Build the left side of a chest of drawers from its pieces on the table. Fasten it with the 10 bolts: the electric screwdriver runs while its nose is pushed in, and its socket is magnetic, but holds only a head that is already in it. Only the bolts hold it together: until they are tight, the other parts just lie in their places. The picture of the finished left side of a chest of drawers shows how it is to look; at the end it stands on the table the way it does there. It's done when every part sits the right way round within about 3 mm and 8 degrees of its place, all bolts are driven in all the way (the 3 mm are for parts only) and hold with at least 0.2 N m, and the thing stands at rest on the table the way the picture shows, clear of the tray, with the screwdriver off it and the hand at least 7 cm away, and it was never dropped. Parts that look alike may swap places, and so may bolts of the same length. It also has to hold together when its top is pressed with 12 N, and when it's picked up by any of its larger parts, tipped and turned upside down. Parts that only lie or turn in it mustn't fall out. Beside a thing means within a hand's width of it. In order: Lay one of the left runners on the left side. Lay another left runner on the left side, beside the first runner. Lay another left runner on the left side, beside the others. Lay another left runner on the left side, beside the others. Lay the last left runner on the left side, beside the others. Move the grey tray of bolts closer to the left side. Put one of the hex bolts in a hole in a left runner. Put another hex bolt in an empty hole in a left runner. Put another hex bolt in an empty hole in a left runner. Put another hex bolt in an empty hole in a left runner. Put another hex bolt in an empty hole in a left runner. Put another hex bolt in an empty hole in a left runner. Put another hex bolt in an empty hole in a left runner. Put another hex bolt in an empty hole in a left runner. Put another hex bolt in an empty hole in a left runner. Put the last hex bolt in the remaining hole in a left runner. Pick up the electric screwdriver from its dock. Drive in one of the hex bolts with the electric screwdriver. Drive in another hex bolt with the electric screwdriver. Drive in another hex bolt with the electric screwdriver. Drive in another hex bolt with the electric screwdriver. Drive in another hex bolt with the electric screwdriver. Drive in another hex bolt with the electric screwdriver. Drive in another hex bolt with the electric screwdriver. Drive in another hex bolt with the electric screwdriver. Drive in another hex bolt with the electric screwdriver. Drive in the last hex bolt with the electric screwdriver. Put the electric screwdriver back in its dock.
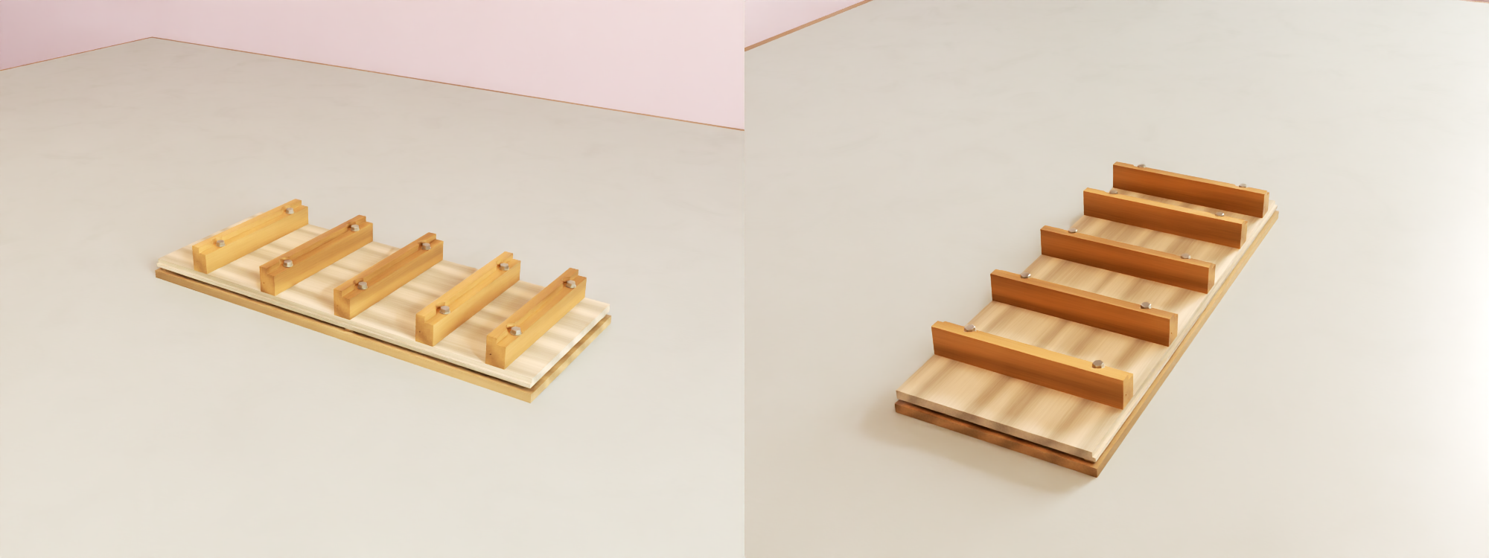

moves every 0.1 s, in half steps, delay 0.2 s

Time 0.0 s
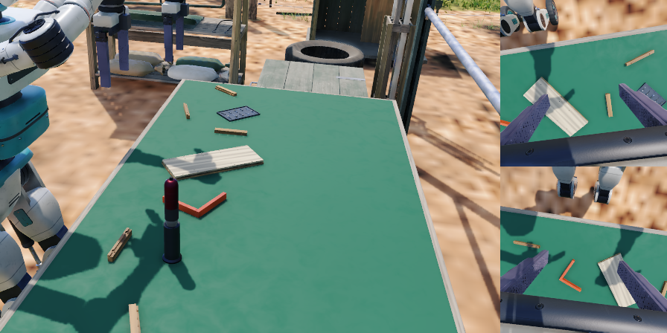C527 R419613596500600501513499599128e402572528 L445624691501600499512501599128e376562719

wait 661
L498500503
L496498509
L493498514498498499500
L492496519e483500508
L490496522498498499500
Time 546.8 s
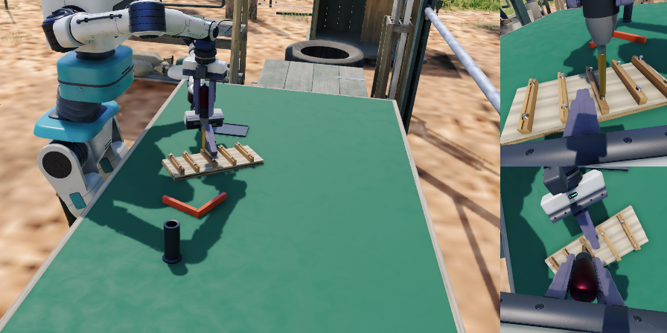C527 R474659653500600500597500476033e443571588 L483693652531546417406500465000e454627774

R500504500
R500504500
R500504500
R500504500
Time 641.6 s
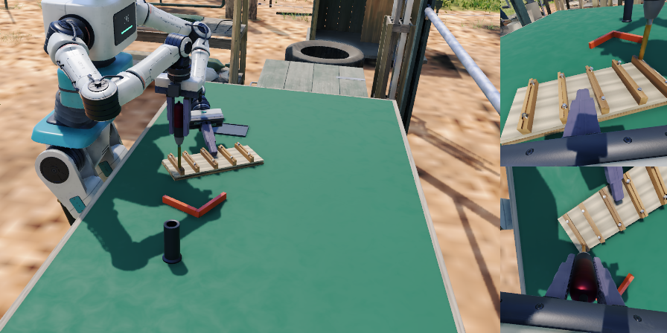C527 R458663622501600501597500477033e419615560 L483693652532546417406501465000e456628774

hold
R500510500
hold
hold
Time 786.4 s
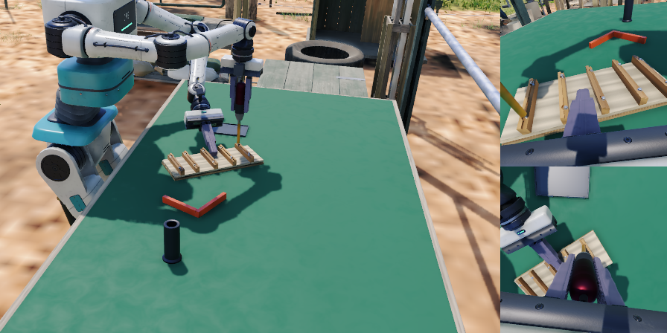C527 R502661668501600500597500477033e454597610 L483693652532546417406500465000e456628774

R501504498
hold
hold
hold
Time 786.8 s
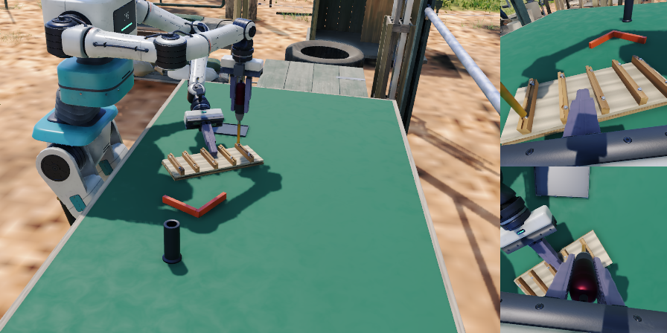C527 R502661668501600501597499477033e454597610 L483693652532546417406501465000e456628774

hold
hold
hold
hold
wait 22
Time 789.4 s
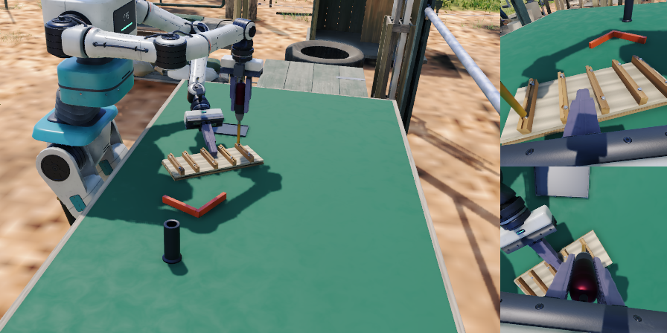C527 R502661668501600501597499477033e454597610 L483693652532546417406501465000e456628774

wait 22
R499504497
R499506497
hold
R501508498
hold
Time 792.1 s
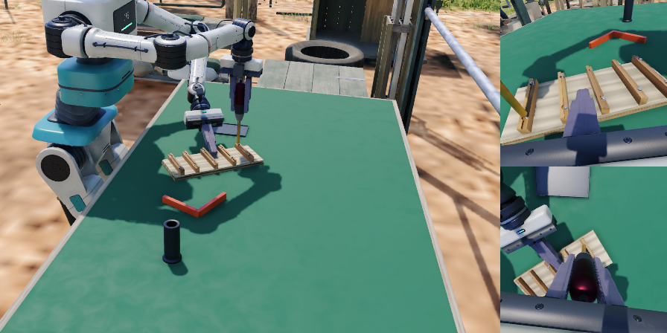C527 R502661668501600501597499477033e454597609 L483693652532546417406501465000e456628774

L498522503
hold
hold
hold
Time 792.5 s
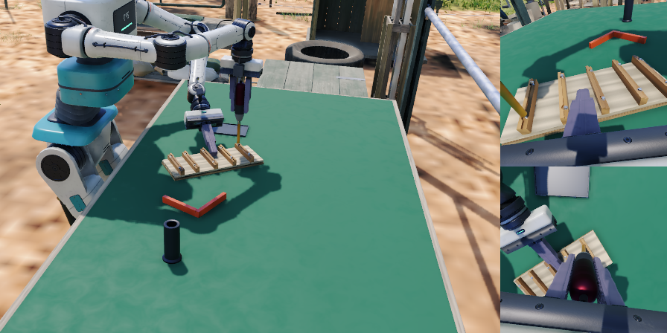C527 R502661668501600501597499477033e454597609 L483693652532546417406501465000e456628774

R501508498
hold
hold
hold
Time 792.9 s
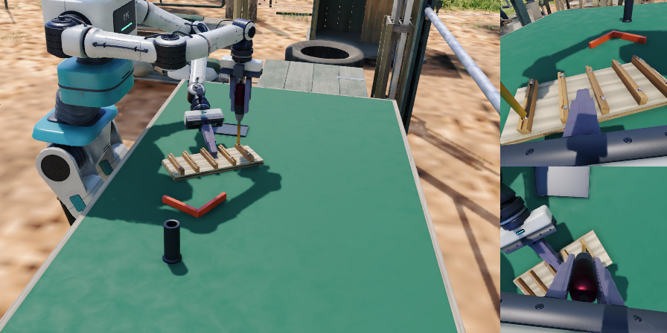C527 R502661668501600501597499477033e454597609 L483693652532546417406501465000e456628774

R499508497
hold
hold
hold
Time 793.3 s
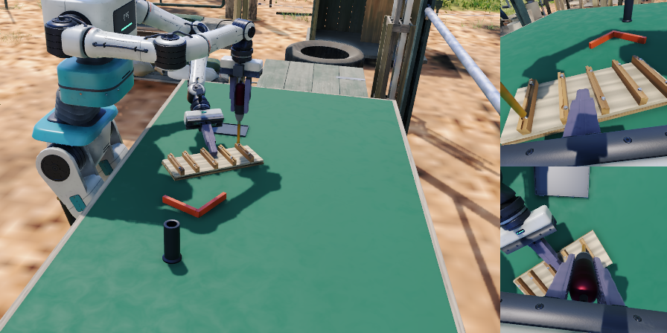C527 R502661668501600501597499477033e454597609 L483693652532546417406501465000e456628774

R501508498
hold
hold
hold
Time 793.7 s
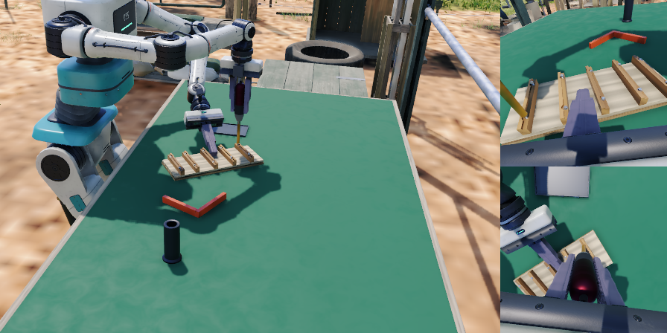C527 R502661668501600501597499477033e454598609 L483693652532546417406501465000e456628774

hold
R501506498
hold
hold
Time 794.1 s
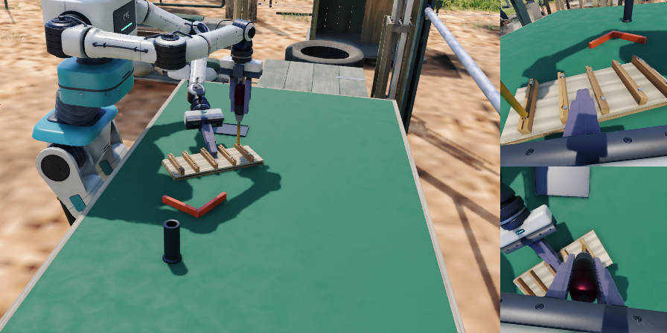C527 R502661668501600501597499477033e454598609 L483693652532546417406501465000e456628774

hold
hold
hold
hold
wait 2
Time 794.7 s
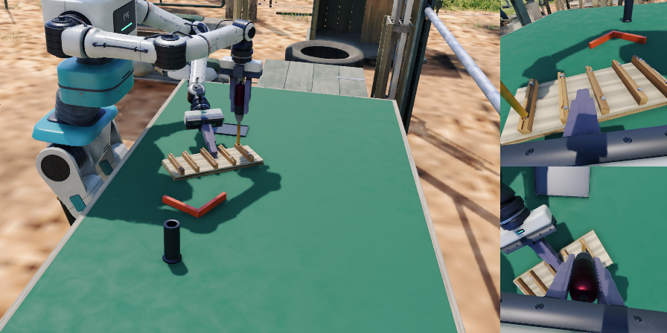C527 R502661668501600501597499477033e454598609 L483693652532546417406501465000e456628774

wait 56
R501508498
hold
R501508498
R501510498
hold
hold
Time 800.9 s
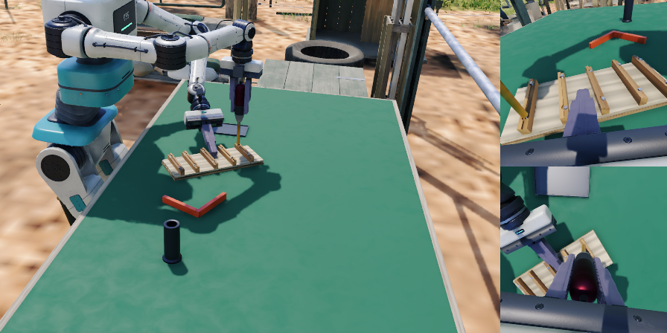C527 R502662668501600501597499477033e454598609 L483693652532546417406501465000e456628774

hold
hold
L498522506
R501510498
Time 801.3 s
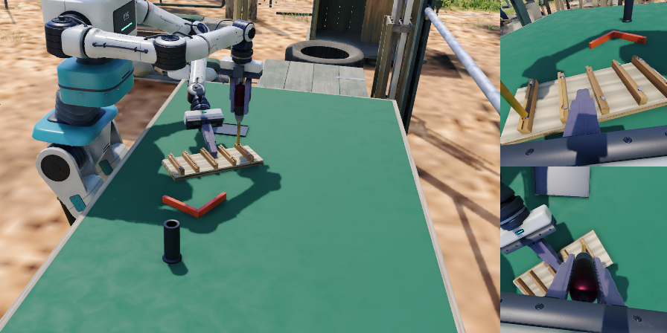C527 R502662668501600501597499477033e454598609 L483693652532546417406501465000e456628774

hold
hold
R501508498
hold
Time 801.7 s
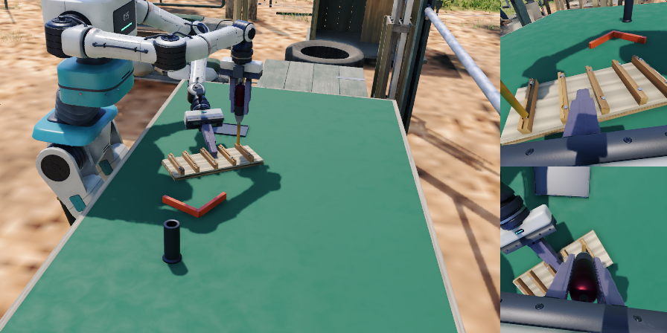C527 R502662668501600501597499477033e454598609 L483693652532546417406501465000e456628774

hold
hold
R501510498
hold
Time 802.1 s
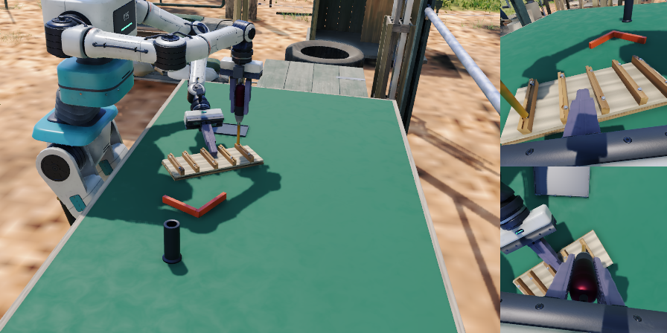C527 R502662668501600501597499477033e454598609 L483693652532546417406501465000e456628774

R501508498
hold
R501508498
hold
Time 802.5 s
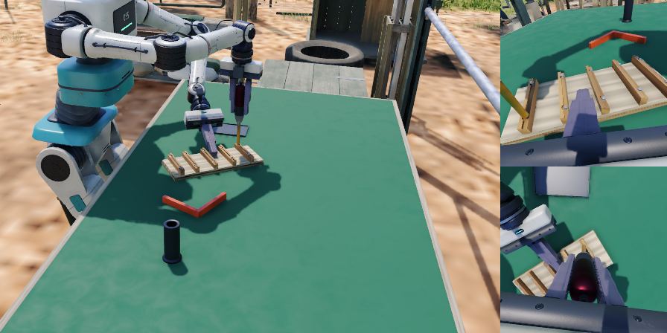C527 R502662668501600501597499477033e454598609 L483693652532546417406501465000e456628774

hold
hold
hold
R501508498
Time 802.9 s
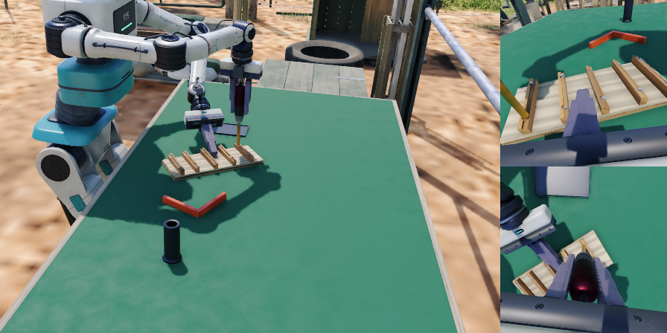C527 R502662668501600501597499477033e454598610 L483693652532546417406501465000e456628774

hold
hold
hold
hold
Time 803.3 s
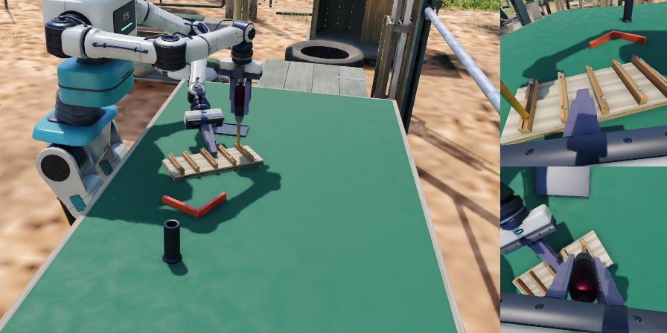C527 R502662668501600501597499477033e454598610 L483693652532546417406501465000e456628774

hold
hold
hold
hold
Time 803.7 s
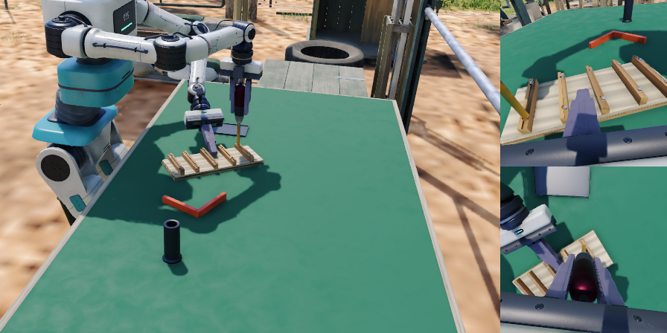C527 R502663668501600501597499477033e454598610 L483693652532546417406501465000e456628774

hold
hold
hold
hold
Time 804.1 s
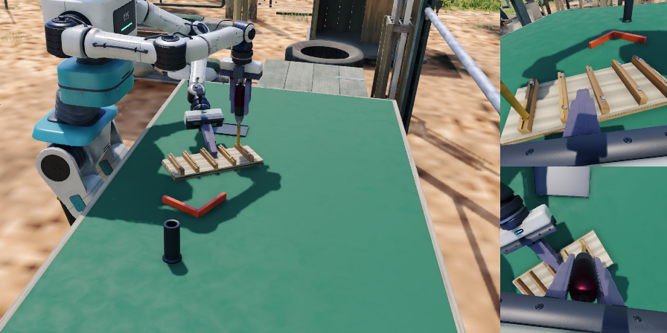C527 R502663668501600501597499477033e454598610 L483693652532546417406501465000e456628774

hold
hold
hold
hold
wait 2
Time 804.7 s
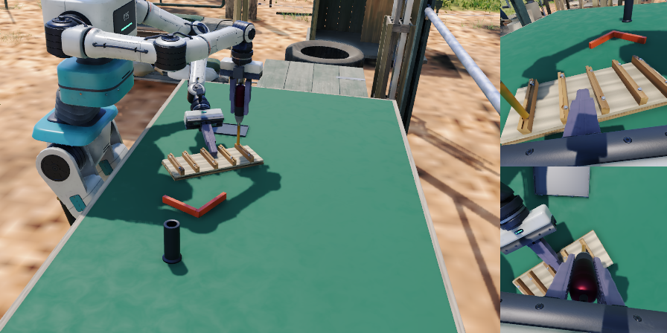C527 R502663668501600501597499477033e454598610 L483693652532546417406501465000e456628774

hold
hold
hold
hold
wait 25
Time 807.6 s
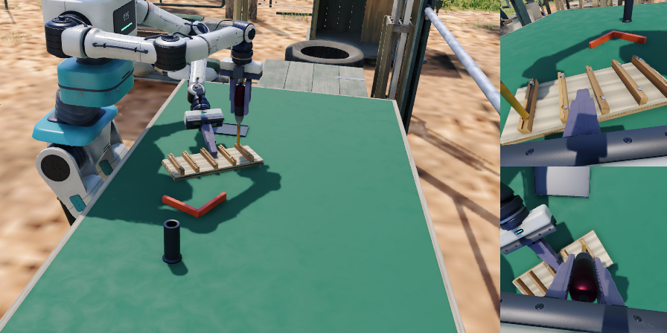C527 R502663668501600501597499477033e454598610 L483693652532546417406501465000e456628774

hold
hold
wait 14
R501508498
hold
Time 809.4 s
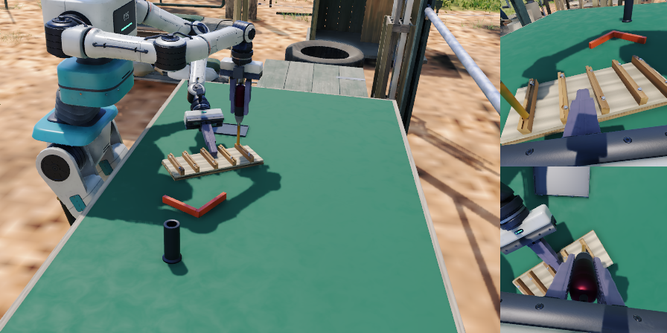C527 R502663668501600501597499477033e454598610 L483693652532546417406501465000e456628774

R501510498
hold
hold
R501510498
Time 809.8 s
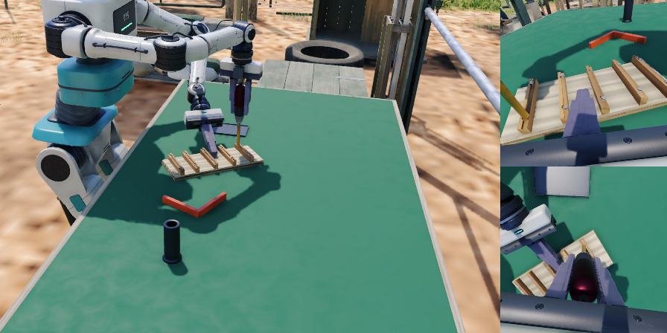C527 R502663668501600501597499477033e454598610 L483693652532546417406501465000e456628774

hold
hold
hold
R501510498
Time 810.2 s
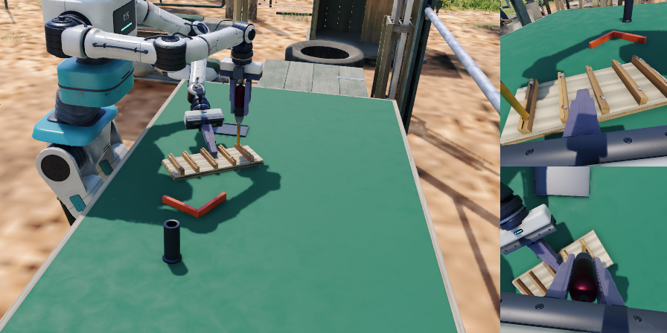C527 R502663668501600501597499477033e454598610 L483693652532546417406501465000e456628774

hold
R501510498
hold
R501510498
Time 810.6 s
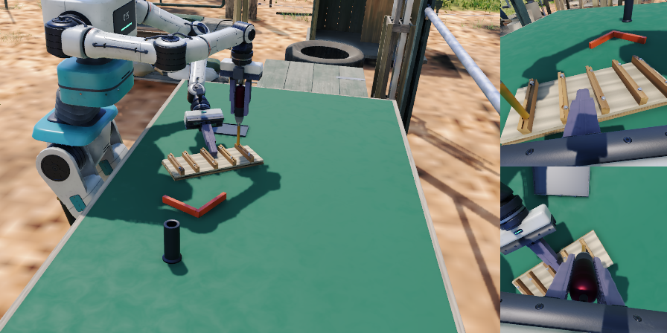C527 R502663668501600501597499477033e454598610 L483693652532546417406501465000e456628774

hold
R501510498
hold
R501510498
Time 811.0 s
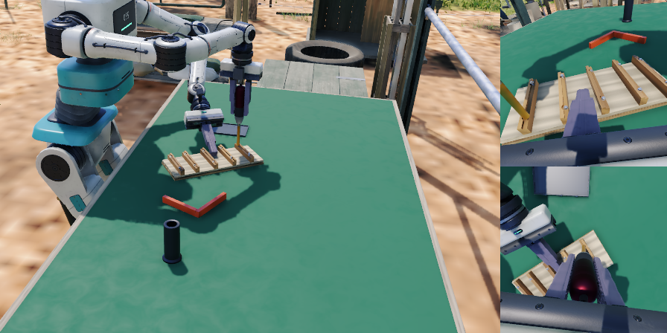C527 R502663668501600501597499477033e454599610 L483693652532546417406501465000e456628774

hold
R501510498
hold
R501510498
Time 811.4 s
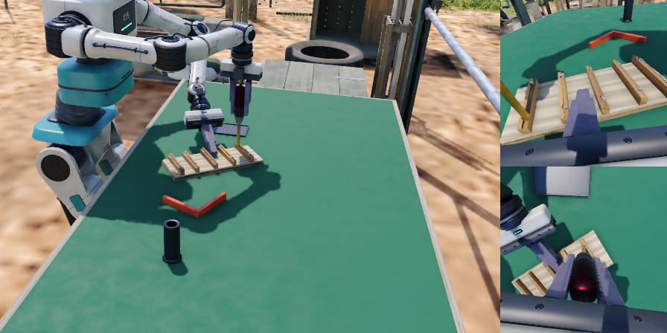C527 R502663668501600501597499477033e454599610 L483693652532546417406501465000e456628774

hold
R501510498
hold
R501510498
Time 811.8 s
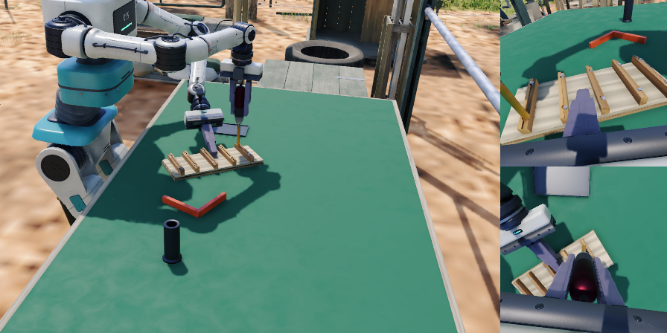C527 R502664668501600501597499477033e454599610 L483693652532546417406501465000e456628774

R501510498500502500500
hold
hold
R501510498
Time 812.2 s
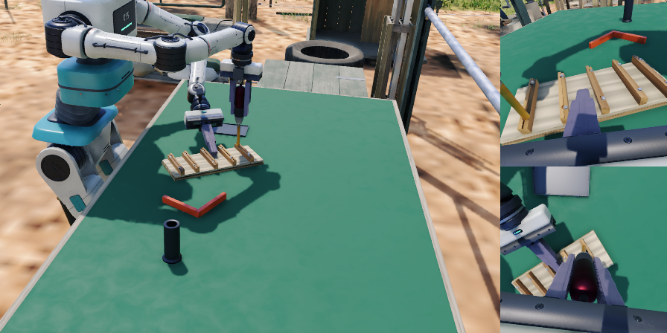C527 R502664668501600501597499477033e454599610 L483693652532546417406501465000e456628774

hold
hold
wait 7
Re501498498
hold
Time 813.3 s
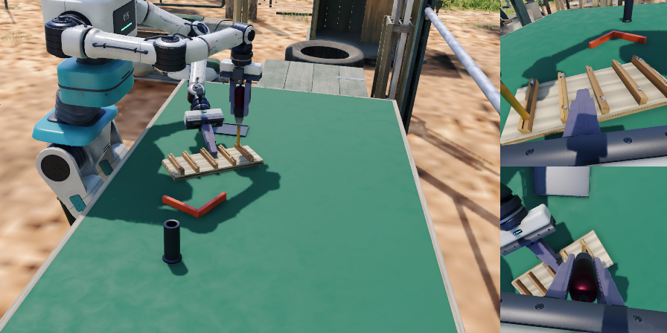C527 R502664668501600501597499476033e454599609 L483693652532546417406501465000e456628774

R501510498
hold
hold
L498520503
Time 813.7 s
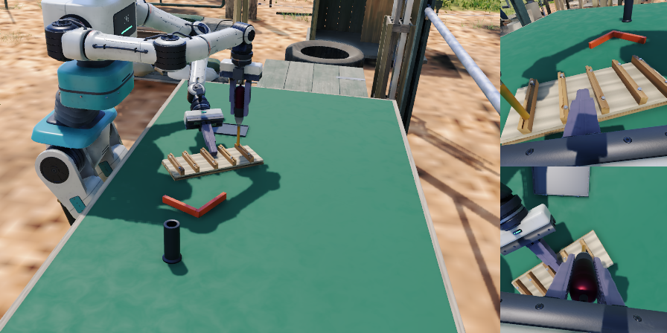C527 R502664668501600501597499477033e454598609 L483693652532546417406501465000e456628775

hold
L498522503
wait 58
R503506499
R503502499
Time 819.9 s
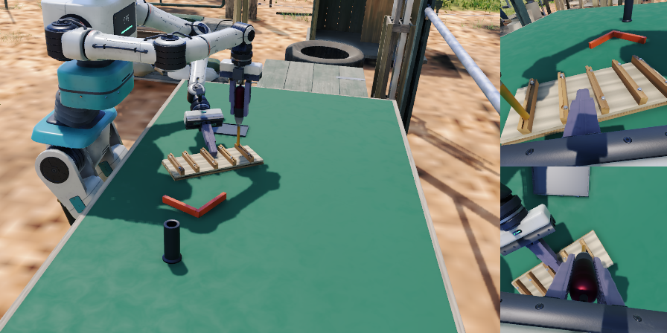C527 R502664668501600501597499476033e454598609 L483693652532546417406501465000e456628774

R503498499
R501494498
R501490498
R503482499
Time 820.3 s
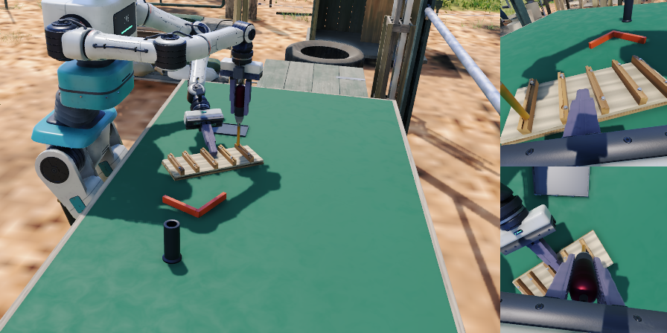C527 R502663668501600501597499476033e454598610 L483693652532546417406501465000e456628774

R502478501 L498520506
R500482500
R503482495
R510482485
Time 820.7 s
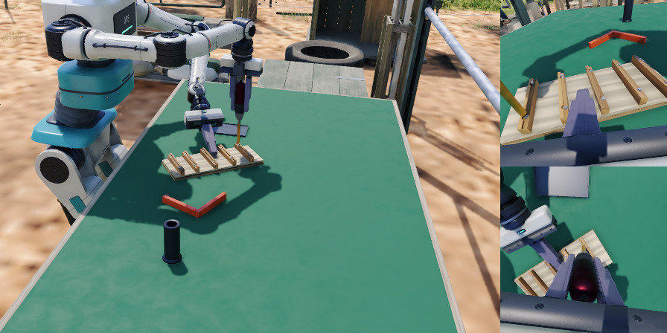C527 R502660668501600501597499476033e454596610 L483693652531546417406501465000e457628774

R518482466
R525482452
R531484443
R531488443
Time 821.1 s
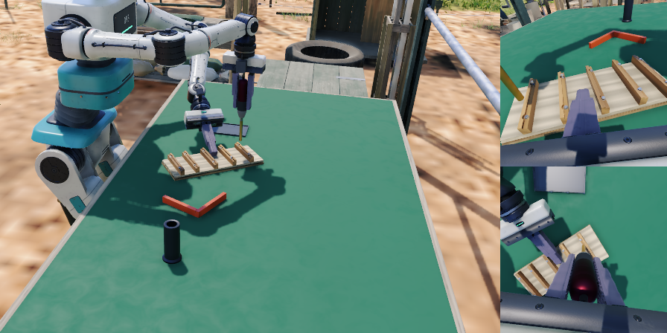C527 R504656663501600501597499476033e453594608 L483693652531546417406500465000e457628774

R524490453
R516494465
R510496478
R508498488
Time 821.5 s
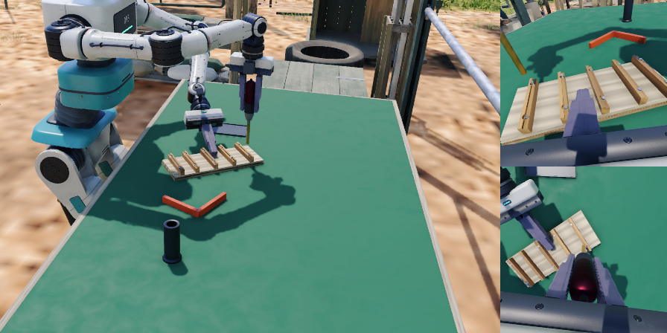C527 R510653652501600501597499476033e452593604 L483693652531546417406501465000e457628774

R504498493
hold
hold
hold
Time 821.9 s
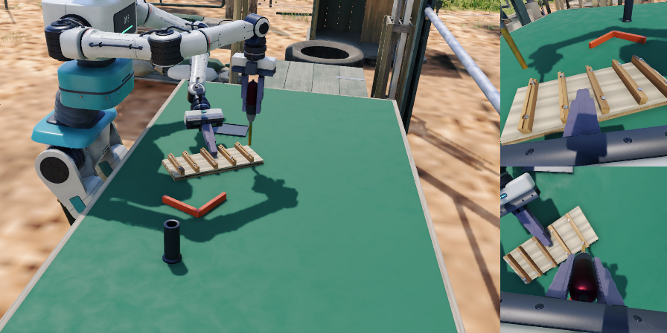C527 R511653649501600501597499476033e452593603 L483693652531546417406501465000e457628774

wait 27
R502500501
R502508501
R501516503
R501524503
R501528503
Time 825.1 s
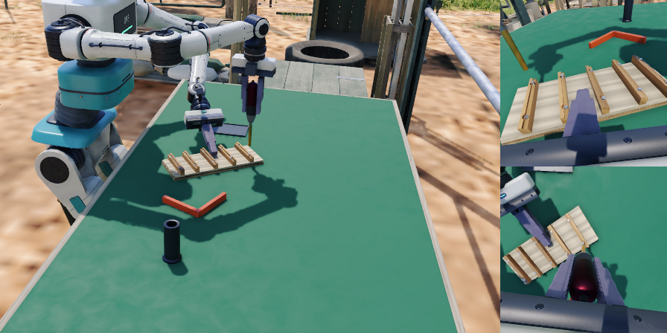C527 R511654649501600501597499476033e452593603 L483693652531546417406501465000e457628774

R501524503
R500514500
R500506500
hold
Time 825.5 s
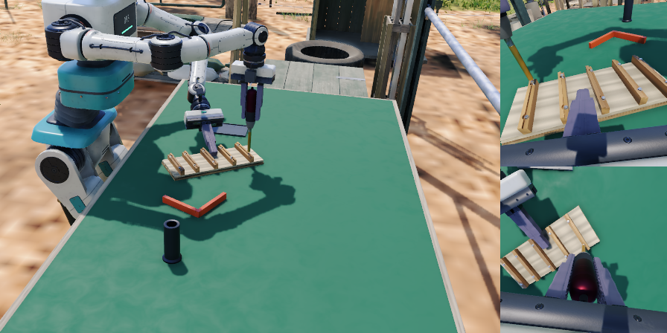C527 R511660650501600500597499476033e452596603 L483693652531546417406501465000e457628774

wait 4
R503502499
R503506499
R502506501
R502506501
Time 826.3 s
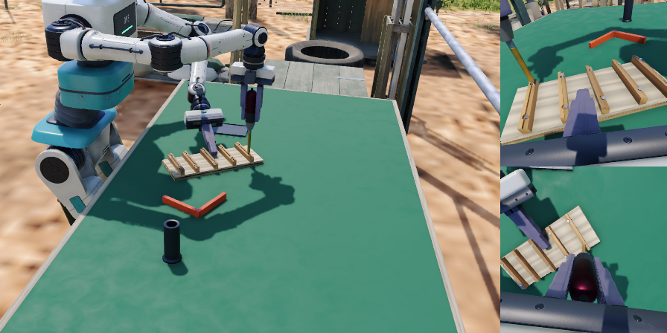C527 R511660650501600501597499476033e452596602 L483693652531546417406501465000e457628774

R500508500
R500510500
hold
hold
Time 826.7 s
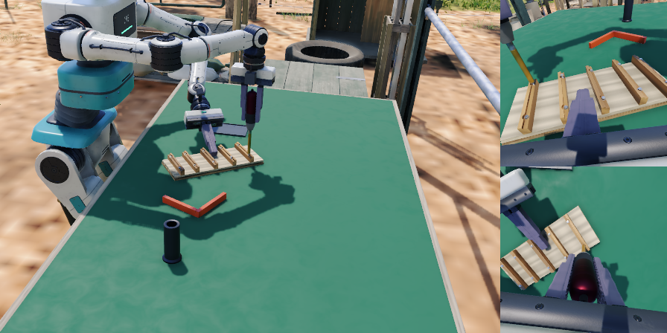C527 R511661650501600500597499476033e452597603 L483693652532546417406501465000e457628774

R501510498
hold
hold
R501510498
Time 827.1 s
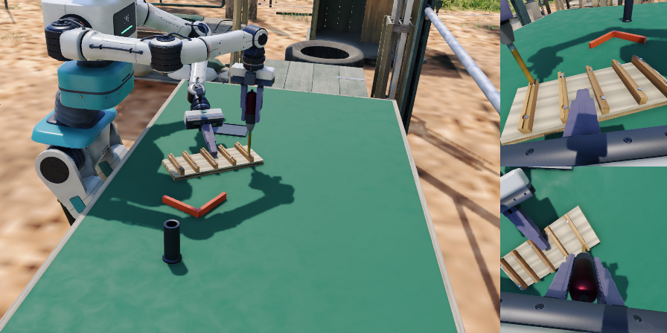C527 R511661650501600500597499476033e452597603 L483693652532546417406501465000e457628774

hold
hold
R501510498
hold
R501510498
